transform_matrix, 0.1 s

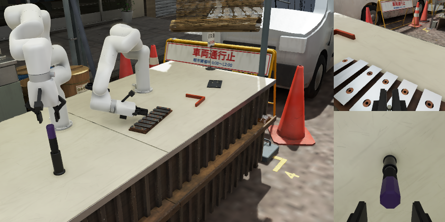R 435 -587 257, 0 0 -100, -68 -73 0, 54. L 393 -27 57, 68 68 -28, 71 -71 0, 6. Camera 1492 -1143 757, -58 70 -41, 78 63 -3
right matrix: 0.733 -0.680 -0.001 0.435 -0.680 -0.733 0.004 -0.587 -0.003 -0.002 -1.000 0.257; gripper: 0.054
left matrix: 0.198 0.709 0.677 0.393 0.193 -0.706 0.682 -0.027 0.961 -0.004 -0.276 0.057; gripper: 0.006

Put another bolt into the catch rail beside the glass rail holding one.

left matrix: 0.197 0.709 0.677 0.393 0.193 -0.705 0.682 -0.027 0.961 -0.004 -0.276 0.055; gripper: 0.000
